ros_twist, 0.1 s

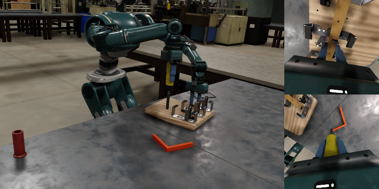R 541 -343 1051, 1 -1 -100, 71 -70 1, 33. L 550 -14 833, -1 -1 -100, -100 8 1, 26. Base. Camera 1007 -1362 1353, -48 81 -33, 85 52 5

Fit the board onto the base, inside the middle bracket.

right_twist: {linear: {x: 0.000, y: 0.000, z: 0.000}, angular: {x: 0.00, y: 0.00, z: 0.00}}
right_gripper: {position: 0.000}
left_twist: {linear: {x: 0.000, y: 0.000, z: -0.010}, angular: {x: 0.00, y: 0.00, z: 0.00}}
left_gripper: {position: 0.000}
cmd_vel: {linear: {x: 0.000, y: 0.000}, angular: {z: 0.00}}
